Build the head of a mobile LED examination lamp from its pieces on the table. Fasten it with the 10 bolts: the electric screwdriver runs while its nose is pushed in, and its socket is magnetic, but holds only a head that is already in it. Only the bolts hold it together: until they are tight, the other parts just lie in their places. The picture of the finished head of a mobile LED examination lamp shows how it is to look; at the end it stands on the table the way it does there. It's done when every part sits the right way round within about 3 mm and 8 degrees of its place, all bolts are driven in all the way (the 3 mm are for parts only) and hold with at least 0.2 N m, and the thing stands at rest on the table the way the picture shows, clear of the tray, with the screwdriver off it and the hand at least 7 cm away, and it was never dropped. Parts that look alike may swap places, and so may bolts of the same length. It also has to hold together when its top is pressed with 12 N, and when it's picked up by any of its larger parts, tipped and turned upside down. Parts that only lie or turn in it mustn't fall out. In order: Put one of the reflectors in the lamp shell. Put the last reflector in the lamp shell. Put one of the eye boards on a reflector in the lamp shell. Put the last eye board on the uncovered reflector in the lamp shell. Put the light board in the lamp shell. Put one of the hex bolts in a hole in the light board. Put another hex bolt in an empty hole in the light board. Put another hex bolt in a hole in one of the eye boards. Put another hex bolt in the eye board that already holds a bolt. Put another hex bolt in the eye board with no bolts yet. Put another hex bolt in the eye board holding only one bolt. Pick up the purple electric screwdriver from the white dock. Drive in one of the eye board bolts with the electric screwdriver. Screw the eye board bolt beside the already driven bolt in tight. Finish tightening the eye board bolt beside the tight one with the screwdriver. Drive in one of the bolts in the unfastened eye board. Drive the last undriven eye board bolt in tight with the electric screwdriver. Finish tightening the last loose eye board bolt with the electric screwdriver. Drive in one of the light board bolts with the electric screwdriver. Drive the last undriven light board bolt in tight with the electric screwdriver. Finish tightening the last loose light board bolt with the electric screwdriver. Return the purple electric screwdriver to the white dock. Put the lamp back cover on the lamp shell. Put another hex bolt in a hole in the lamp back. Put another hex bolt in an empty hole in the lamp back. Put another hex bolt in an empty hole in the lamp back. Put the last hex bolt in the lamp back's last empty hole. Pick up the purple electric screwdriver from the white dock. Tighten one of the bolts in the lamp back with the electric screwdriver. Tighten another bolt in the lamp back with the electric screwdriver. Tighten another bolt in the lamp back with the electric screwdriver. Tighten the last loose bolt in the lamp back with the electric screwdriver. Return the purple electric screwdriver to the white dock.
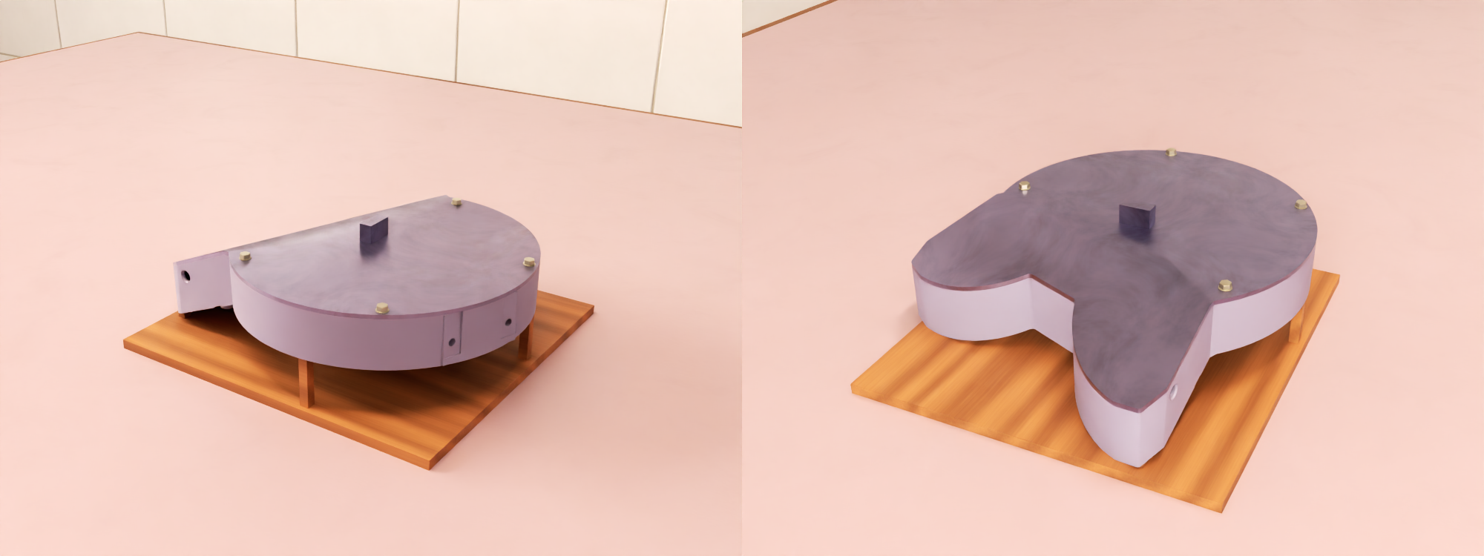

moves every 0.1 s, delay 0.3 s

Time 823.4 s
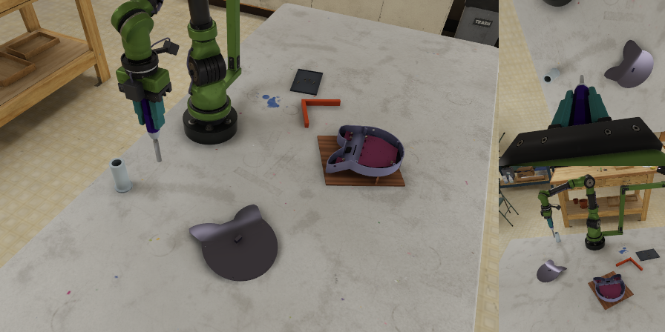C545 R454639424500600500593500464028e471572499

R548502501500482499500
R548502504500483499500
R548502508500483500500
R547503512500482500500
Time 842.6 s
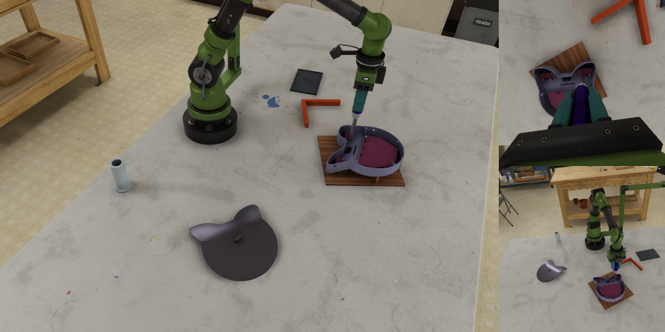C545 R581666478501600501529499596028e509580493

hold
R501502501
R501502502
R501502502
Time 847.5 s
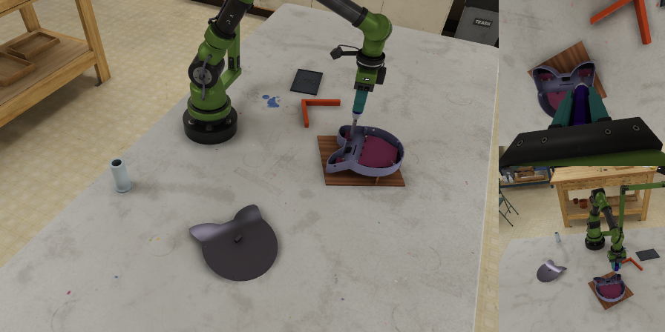C545 R581666479501600500529499596028e510581494

hold
hold
hold
hold
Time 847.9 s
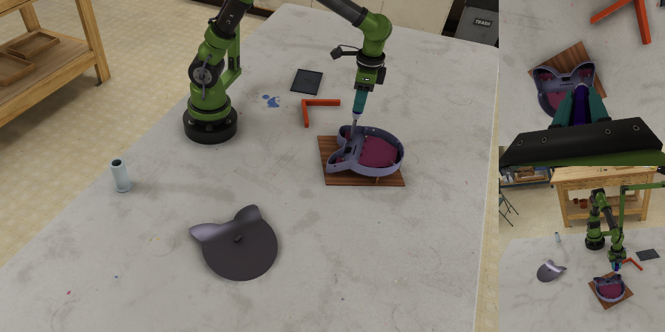C545 R581666479501600500529499596028e510581494

R500500500
R500503500
R500505500
R500505500
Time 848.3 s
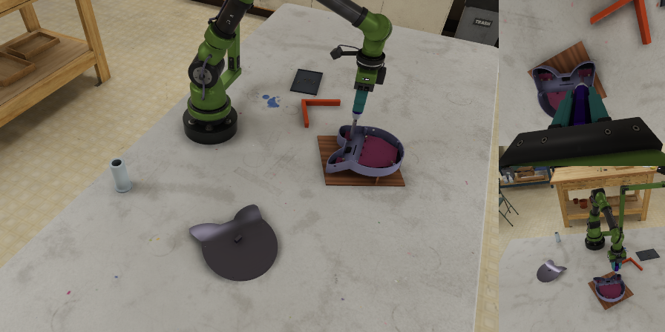C545 R581666479501600500529499596028e510581494

hold
R500504500
hold
R500504500
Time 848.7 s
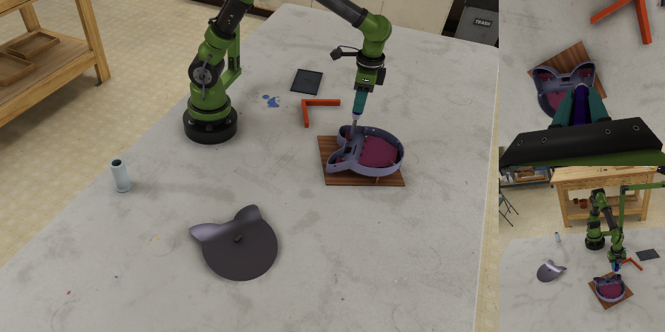C545 R581667479501600500529499596028e510581493

hold
R500504500
hold
hold
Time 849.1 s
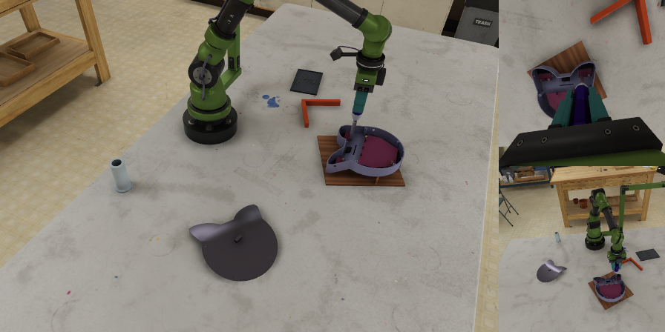C545 R581667479501600501529499596028e510581493

hold
hold
hold
R500501500
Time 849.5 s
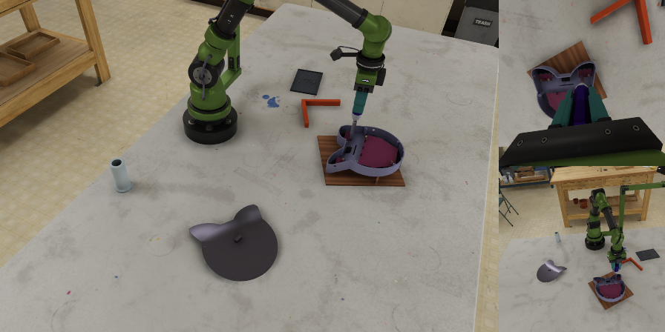C545 R581667479501600501529499596028e510581493

R500500499
hold
R500501500
hold
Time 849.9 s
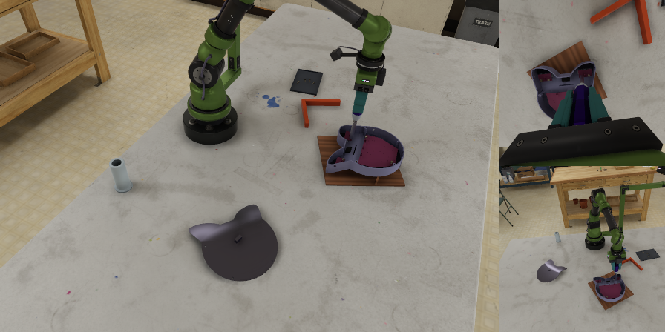C545 R581667479501600501529499596028e510581493

hold
hold
hold
hold
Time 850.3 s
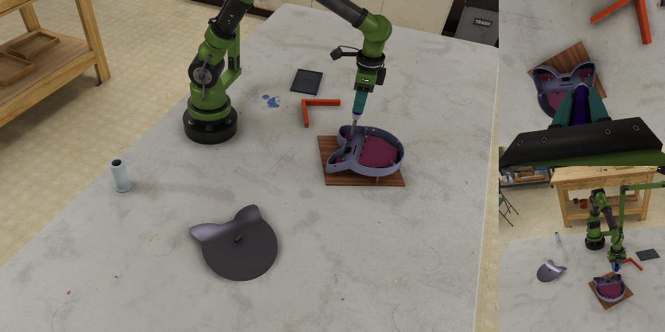C545 R581667479501600501529499596028e510581493

hold
hold
hold
hold
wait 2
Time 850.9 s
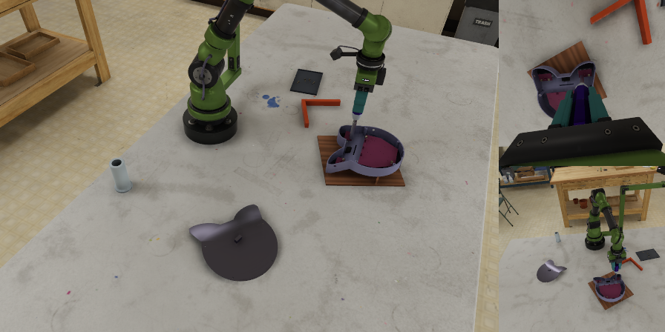C545 R581667479501600501529499596028e510581493

hold
hold
hold
hold
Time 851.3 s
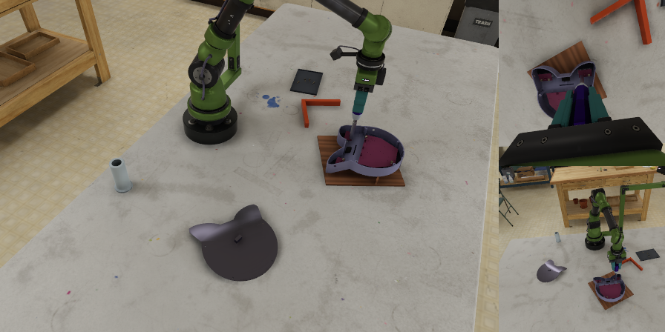C545 R581667479501600501529499596028e510581493

hold
hold
hold
hold
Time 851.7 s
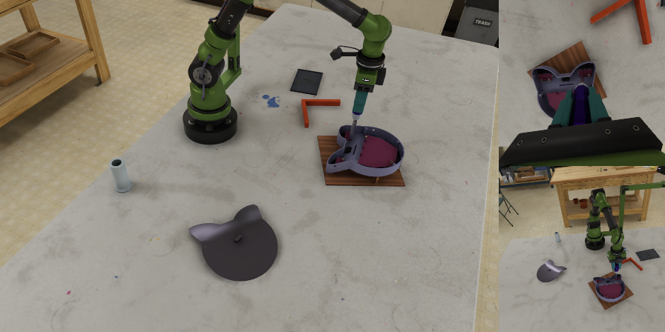C545 R581667479501600501529499596028e510581493

hold
hold
hold
hold
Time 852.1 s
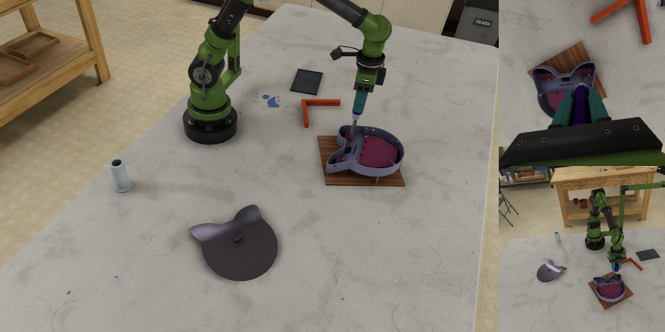C545 R581667479501600501529499596028e510581493

hold
hold
hold
hold
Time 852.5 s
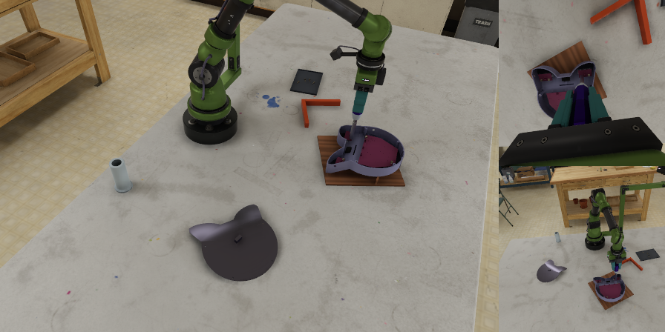C545 R581667479501600501529499596028e510581493

hold
hold
hold
hold
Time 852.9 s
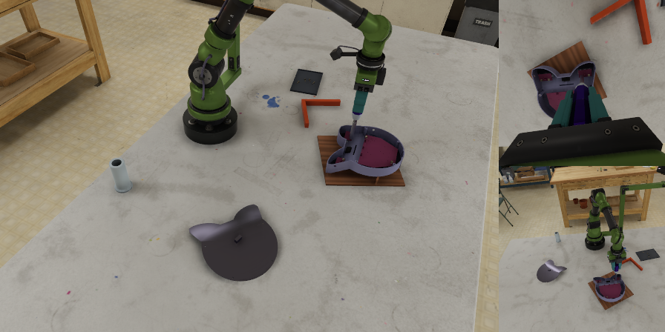C545 R581667479501600501529499596028e510581493

hold
hold
hold
hold
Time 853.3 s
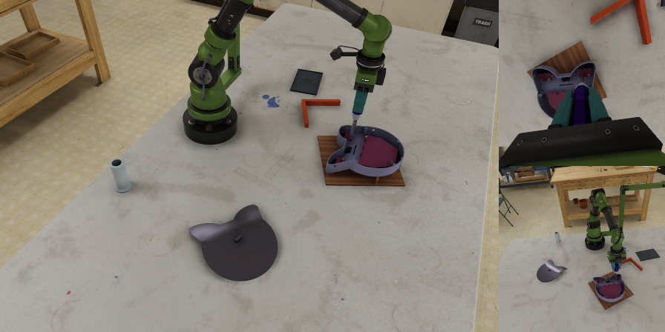C545 R581667479501600501529499596028e510581493

hold
hold
hold
hold
